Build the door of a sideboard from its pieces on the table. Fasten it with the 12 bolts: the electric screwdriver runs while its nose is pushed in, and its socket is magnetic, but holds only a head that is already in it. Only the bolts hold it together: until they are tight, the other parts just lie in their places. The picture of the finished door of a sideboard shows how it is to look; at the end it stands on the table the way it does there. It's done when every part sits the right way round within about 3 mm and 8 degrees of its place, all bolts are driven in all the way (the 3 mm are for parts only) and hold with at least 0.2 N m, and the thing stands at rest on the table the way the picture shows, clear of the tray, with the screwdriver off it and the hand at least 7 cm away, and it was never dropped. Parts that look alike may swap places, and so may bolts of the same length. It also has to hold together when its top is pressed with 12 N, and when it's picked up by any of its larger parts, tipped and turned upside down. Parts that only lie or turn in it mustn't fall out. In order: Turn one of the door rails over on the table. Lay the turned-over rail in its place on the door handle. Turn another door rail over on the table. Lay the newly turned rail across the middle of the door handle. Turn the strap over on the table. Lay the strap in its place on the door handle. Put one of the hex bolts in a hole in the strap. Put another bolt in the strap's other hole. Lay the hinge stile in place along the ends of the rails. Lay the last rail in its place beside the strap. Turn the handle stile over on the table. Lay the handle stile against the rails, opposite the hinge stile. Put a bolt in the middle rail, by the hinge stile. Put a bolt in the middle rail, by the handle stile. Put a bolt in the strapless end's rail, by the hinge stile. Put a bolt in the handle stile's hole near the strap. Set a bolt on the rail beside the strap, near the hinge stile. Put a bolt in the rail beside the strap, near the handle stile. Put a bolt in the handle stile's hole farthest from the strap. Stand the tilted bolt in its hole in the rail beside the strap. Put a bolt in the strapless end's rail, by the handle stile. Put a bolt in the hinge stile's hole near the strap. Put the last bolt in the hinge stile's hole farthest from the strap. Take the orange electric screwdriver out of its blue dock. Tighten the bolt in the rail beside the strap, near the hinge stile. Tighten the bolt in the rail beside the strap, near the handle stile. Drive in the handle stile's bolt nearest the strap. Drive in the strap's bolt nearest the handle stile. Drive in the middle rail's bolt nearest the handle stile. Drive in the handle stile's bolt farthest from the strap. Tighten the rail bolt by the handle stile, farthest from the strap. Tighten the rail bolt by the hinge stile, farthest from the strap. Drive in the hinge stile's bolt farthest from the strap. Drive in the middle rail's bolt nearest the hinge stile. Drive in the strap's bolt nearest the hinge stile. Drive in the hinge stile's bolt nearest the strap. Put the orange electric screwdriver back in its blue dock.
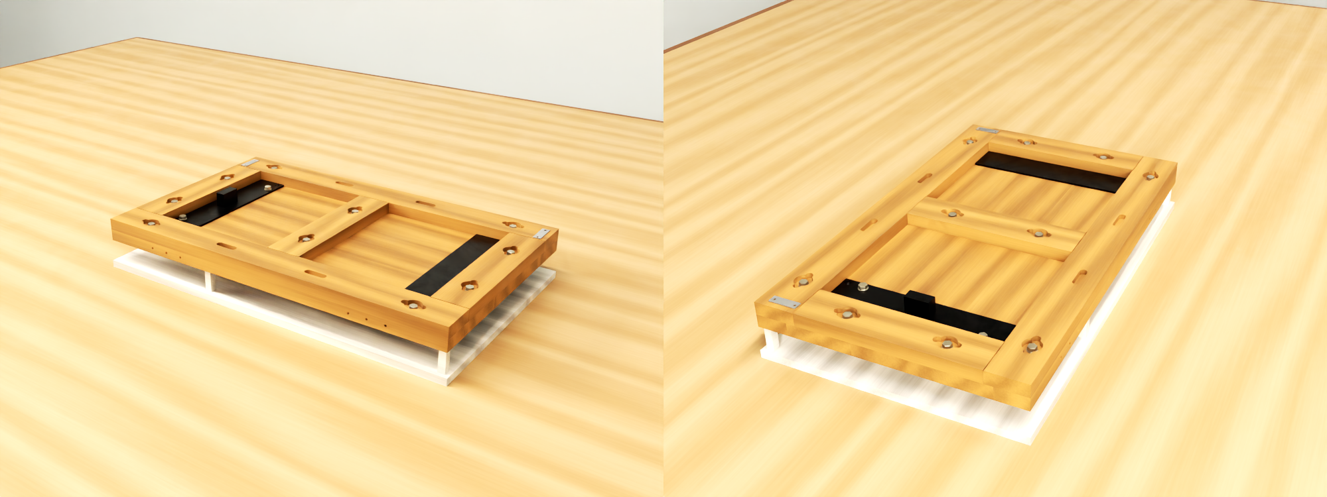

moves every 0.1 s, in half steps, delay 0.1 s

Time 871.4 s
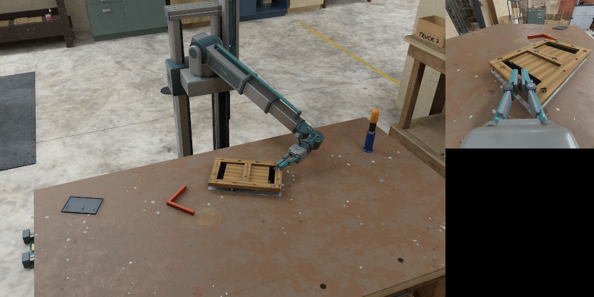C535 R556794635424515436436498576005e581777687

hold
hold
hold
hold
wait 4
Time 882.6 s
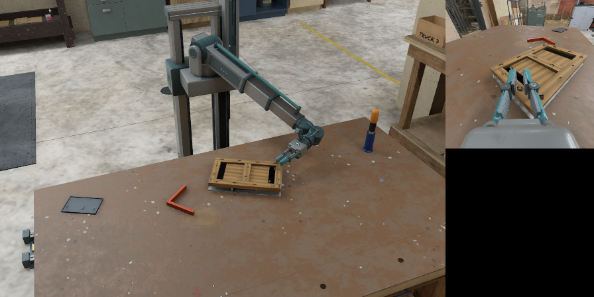C535 R555788635424515437436498576013e581771687

hold
hold
hold
hold
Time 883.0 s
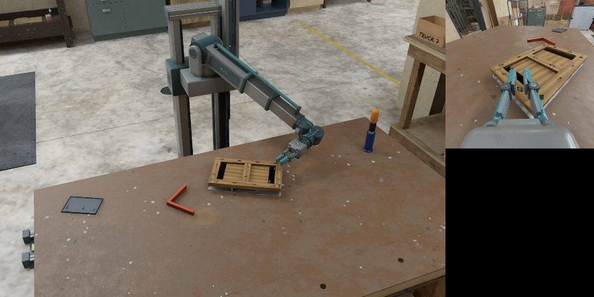C535 R555788635424515436436498576013e581771687

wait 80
R496500498499502498503
R479498494492508491503
R458498491486514483503
R440492488479520476494
R433490489475524471500
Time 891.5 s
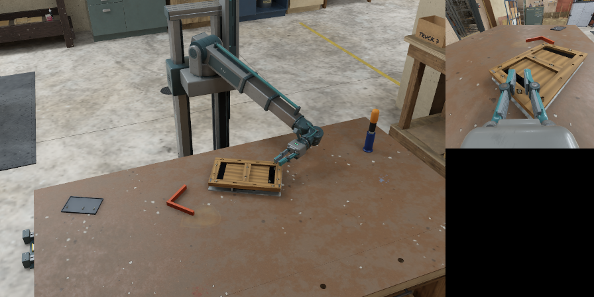C535 R553787634423516439438503579016e579770685

R430486486473526471500
R432488485473528471500
R430488483473528471500
R432490485474526470500
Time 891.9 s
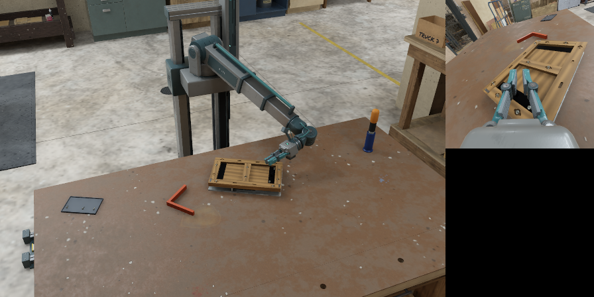C535 R541785632418521447452525584011e571766679

R429490484474526470500
R429490484474526470500
R429492484473528471500
R428492483473528471500
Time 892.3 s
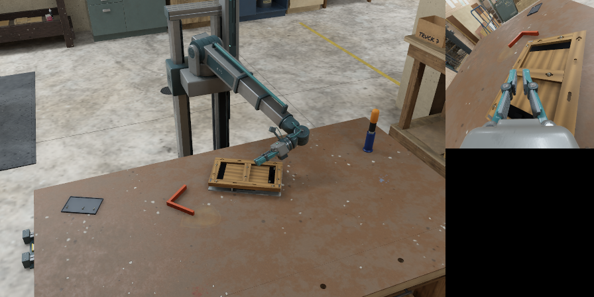C535 R529784629415529457472545585010e562761672

R430494483472528474500
R430496483472528474500
R430498483471530475500
R430498483471530475500
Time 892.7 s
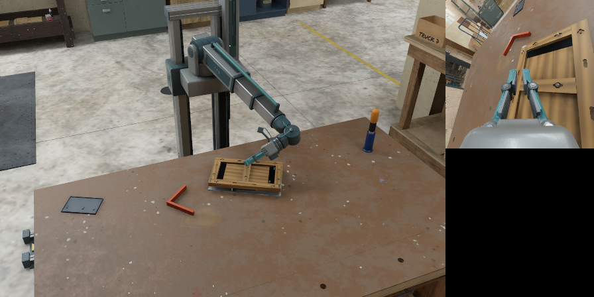C535 R517782626414537466495561579011e552756665

R429498484471530478500
R432498485472530479500
R433498486472532479500
R433500483472532479500
